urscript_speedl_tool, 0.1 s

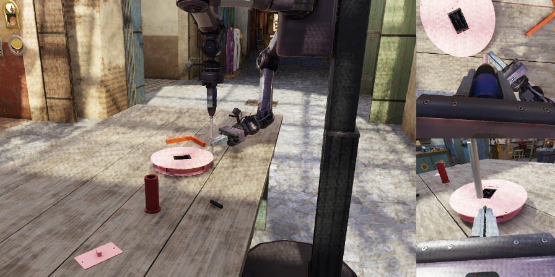R 25 448 1382, -78 20 -59, -61 0 80, 2. L 15 281 1366, 0 100 0, 26 0 97, 37. Base. Camera 1273, 0 30 96, 100 -1 0

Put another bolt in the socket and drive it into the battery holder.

speedl(in_tool([0.000, 0.000, 0.000, 0.00, 0.00, 0.00]), a=5) # right
rq_move(248) # right
speedl(in_tool([-0.002, 0.014, 0.018, 0.00, 0.00, 0.00]), a=5) # left
rq_move(255) # left
set_base([0.000, 0.000, 0.00])
